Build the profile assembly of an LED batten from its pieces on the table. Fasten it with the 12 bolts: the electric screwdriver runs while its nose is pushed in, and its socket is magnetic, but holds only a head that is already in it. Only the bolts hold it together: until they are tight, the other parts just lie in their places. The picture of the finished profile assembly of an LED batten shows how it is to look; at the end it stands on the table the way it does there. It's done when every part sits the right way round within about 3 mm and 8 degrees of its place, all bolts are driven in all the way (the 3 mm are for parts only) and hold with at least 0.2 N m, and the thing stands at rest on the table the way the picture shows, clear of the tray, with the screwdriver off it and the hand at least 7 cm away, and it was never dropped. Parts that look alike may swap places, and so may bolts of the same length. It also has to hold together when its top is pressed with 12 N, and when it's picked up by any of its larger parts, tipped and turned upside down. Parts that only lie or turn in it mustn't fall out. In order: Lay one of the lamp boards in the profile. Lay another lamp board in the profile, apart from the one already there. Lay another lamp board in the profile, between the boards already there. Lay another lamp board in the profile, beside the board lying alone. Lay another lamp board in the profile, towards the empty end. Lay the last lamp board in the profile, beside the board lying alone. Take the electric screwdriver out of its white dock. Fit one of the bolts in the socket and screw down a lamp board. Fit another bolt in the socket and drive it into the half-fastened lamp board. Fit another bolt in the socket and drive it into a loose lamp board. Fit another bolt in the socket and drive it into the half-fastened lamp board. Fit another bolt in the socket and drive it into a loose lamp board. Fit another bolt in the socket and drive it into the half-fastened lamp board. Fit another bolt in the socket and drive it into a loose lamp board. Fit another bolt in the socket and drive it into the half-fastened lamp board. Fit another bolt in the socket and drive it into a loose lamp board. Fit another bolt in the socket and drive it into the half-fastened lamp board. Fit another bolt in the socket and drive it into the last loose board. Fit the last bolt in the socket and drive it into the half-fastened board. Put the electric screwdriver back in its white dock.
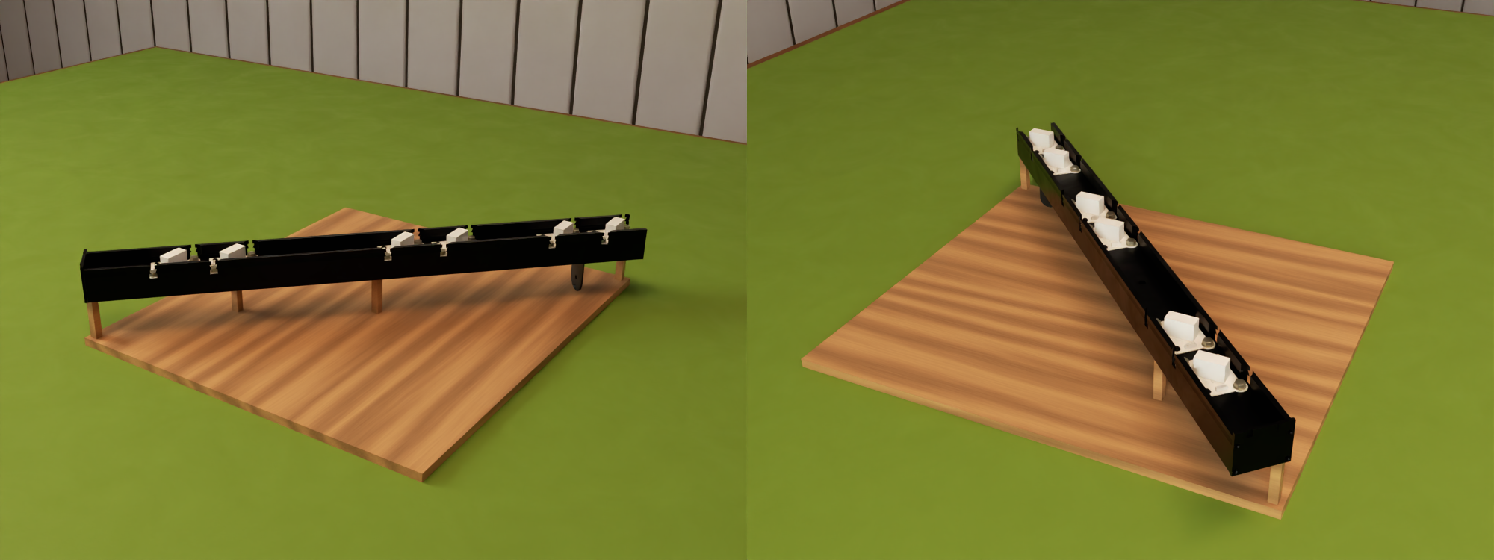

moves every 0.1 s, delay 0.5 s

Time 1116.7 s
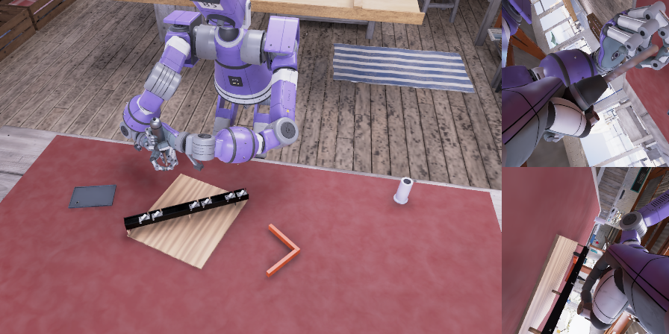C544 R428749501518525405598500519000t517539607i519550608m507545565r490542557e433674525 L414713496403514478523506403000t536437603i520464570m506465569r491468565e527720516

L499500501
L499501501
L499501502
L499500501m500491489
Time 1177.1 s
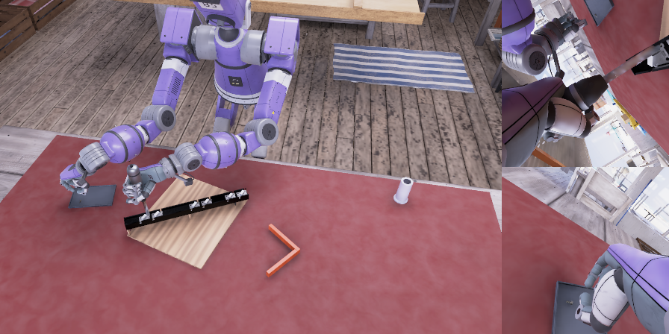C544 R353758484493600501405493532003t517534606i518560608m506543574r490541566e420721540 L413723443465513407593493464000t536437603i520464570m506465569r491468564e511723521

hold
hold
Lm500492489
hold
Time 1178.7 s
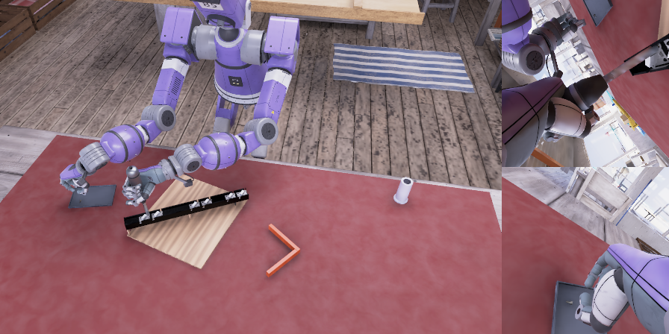C544 R353758484493600501405493532003t517534606i518560608m506543574r490541566e420721540 L413724442465514408593493463000t536437603i520464570m505465569r491468564e510722521

hold
L500499501501500500500i501492486r499488490
hold
hold
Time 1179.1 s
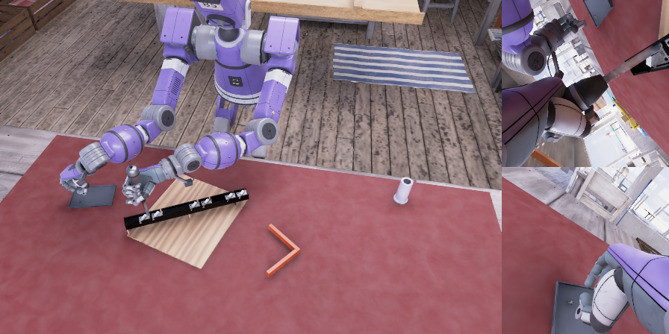C544 R353758484493600501405493532003t517534606i518560608m506543574r490541566e420721540 L413724443464514408592493463000t536437603i520464570m505465569r491468564e511722521

L500501500
L500504499
L500506499
L500505499
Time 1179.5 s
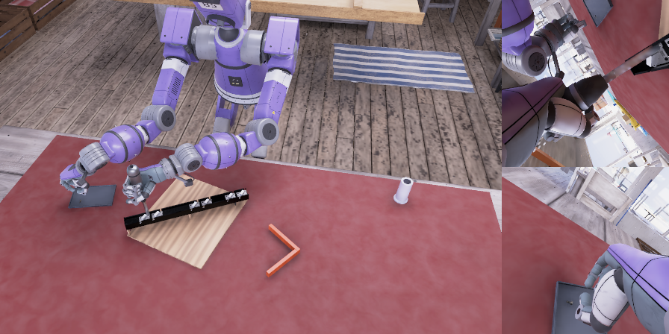C544 R353758484493600501405493532003t517534606i518560608m506543574r490541566e420721540 L413723443464513408593493463000t536437603i520464570m505465569r491468564e511723521

hold
Lr498488490
L500504500
hold
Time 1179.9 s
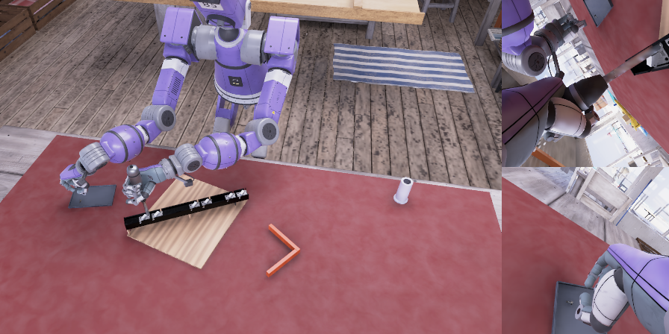C544 R353758484493600501405493532003t517534606i518560608m506543574r490541566e420721540 L413724443464513408592493463000t536437603i520464570m505465569r491468564e511722521

L500504500
hold
hold
L500504500
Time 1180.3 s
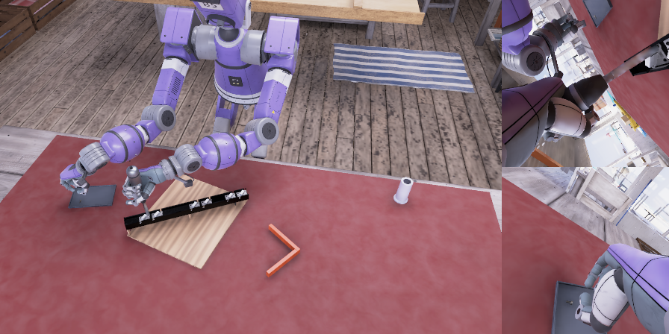C544 R353758484493600501405493532003t517534606i518560608m506543574r490541566e420721540 L413724442464514408592493463000t536437603i520464570m505465569r491468564e511722520

Lm501492488
hold
Lr499488490
hold
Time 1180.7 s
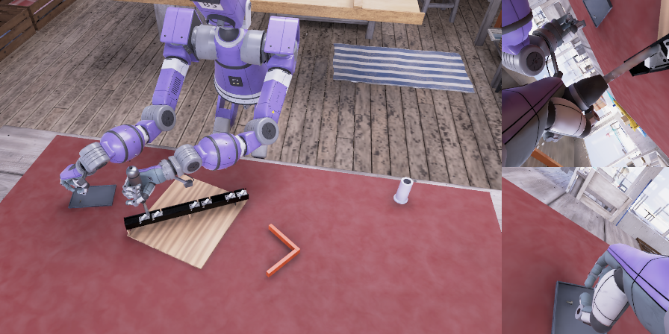C544 R353758484493600501405493532003t517534606i518560608m506543574r490541566e420721540 L413724442464514408592493463000t535437603i520464570m505465569r490468564e511722520

hold
hold
R500501500t500499500 L501504500r500488491
R500504499500501499500
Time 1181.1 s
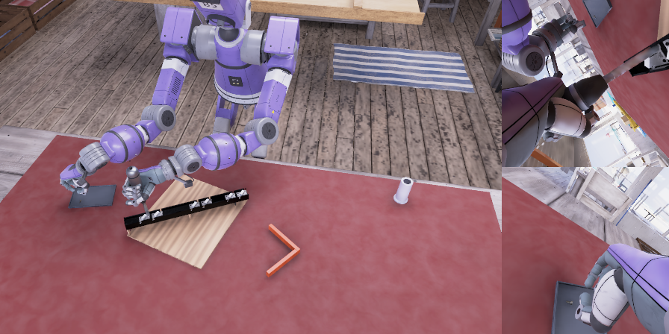C544 R353758484493600501405493532003t517534606i518560608m506543574r490541566e420721540 L412724442464514408592493463000t535437603i520464570m506465569r490468564e511722520

R500506498
R500506498 L500504500i502492487m500492489
R500506499499501499500
R500505499
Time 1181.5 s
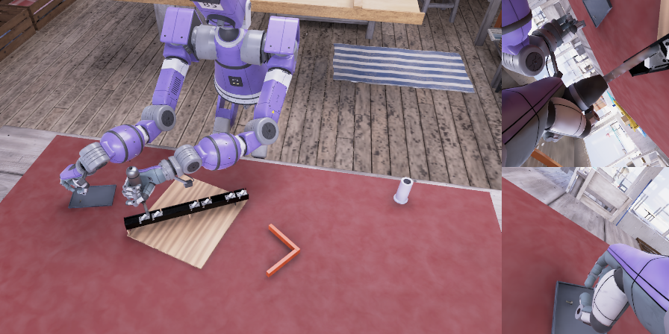C544 R353758484493600501405493532003t517534606i518560608m506543574r490541566e420721540 L412725442464514408592493463000t535437603i520464570m506465569r491468564e511722520

R500505499500501499500 Lr499488490
R500505499500501499500
R499505499 L500505500
R499505499500501499500
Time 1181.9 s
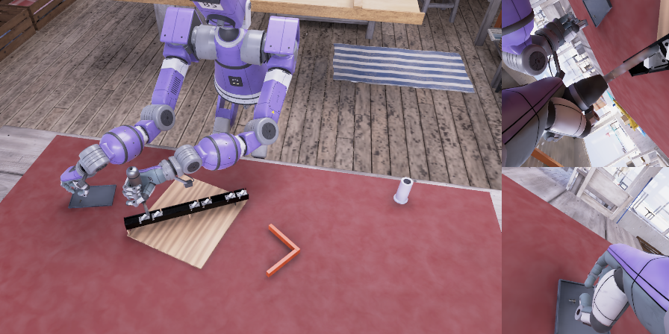C544 R353760484494600501406494532003t517533606i518560608m506543574r490541566e419721540 L413725442464514408593493463000t536437603i520464570m506465569r491468564e511722521

R500505498
R500506498499500499500
R500506498499500499500 L501504500
R500506499
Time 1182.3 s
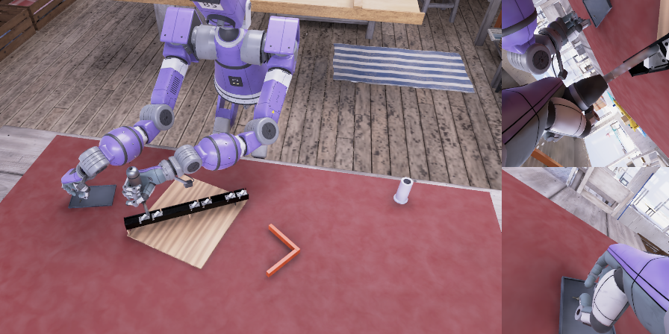C544 R354762483496600500406496534003t517533606i518560608m506543574r490541566e419720539 L412725442464514408592493463000t536437603i520464570m505465569r491468564e511722520

R500506499 Lr498488490
R500506499500501500500
R500505499
R500503500
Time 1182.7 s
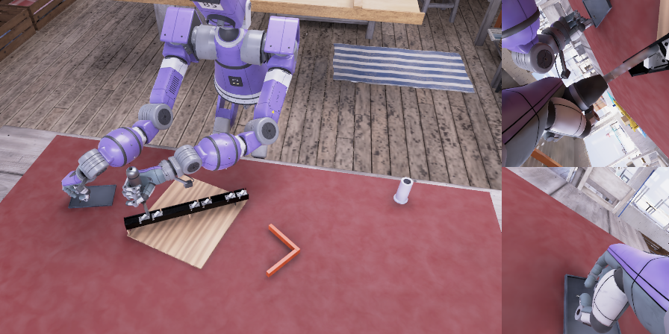C544 R354765483497600500406497535003t517533606i518560608m506543574r490541566e418719539 L412725442464514408592493462000t536437603i520464570m505465569r491468564e511722520

R499503500 L500505500r499488490
R499503500
R499503500
R500503500
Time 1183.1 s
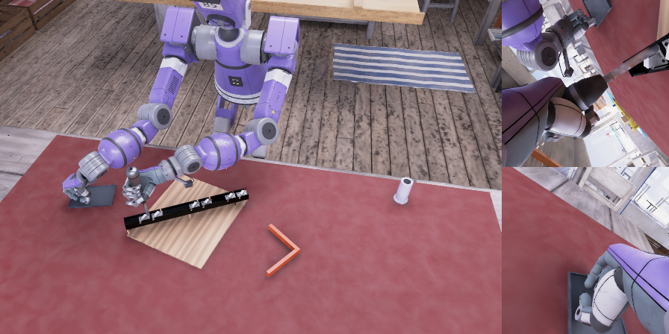C544 R354767482498600500407498536003t517533606i518560608m506543574r490541566e417719539 L413725442464514408592493462000t536437603i520464570m505465569r491468564e511722520

R500503500
hold
R500500500
Rt500500501
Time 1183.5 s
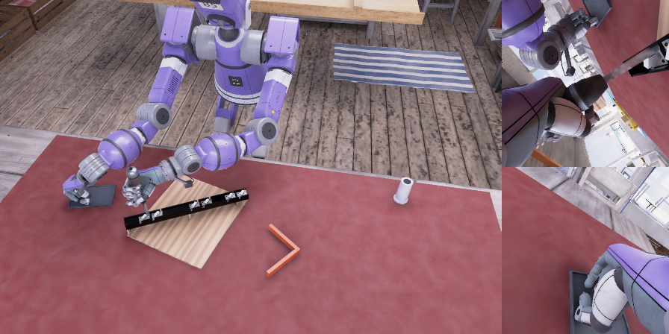C544 R353768482498600500407498536003t517533606i518560608m506543574r490541566e416718539 L412725442464514408592494463000t536437603i520464570m505465569r491468564e511722520

hold
Li501492487
hold
R500501499 Lr500488490
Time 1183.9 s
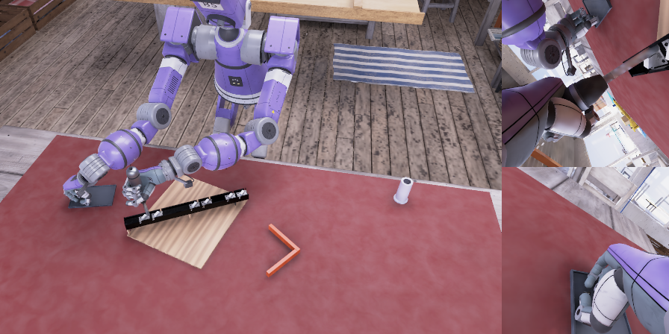C544 R353769482498600500407498536003t517533606i518560607m506543574r490541566e416719539 L412725442464514408592493462000t536437603i520464570m505465569r491468564e511722520

hold
Rt500501500i500498500
Rt500504500i500495500
R500500500
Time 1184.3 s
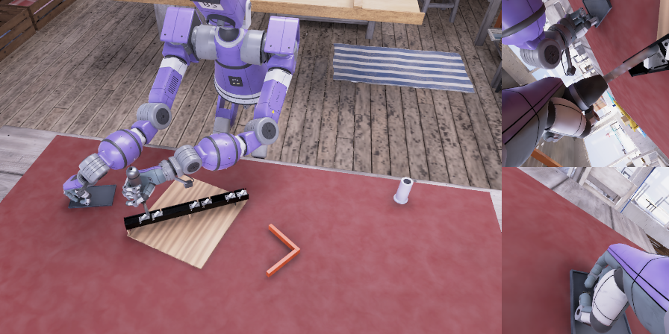C544 R353769482498600500407498536003t517533606i518560608m506543574r490541566e416719539 L412725442464514408592493462000t536437603i520464570m505465569r491468564e511722520

Ri500495500 Lm500492489r499488490
Rt500502500i500495500
R499499500
R499497500t500502500i500497500 Li502492487
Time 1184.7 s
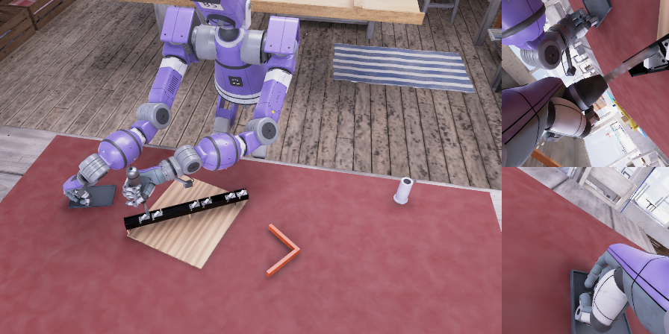C544 R353769482498600500407498536003t517534606i518560608m506543574r490541566e416718539 L412725442464514408592493462000t535437603i520464570m505465569r491468564e511722520

R500494500t500504500
R501492500
R501489501t500501499i500498499
R501485503t501503497i501495497m500500498r500500498
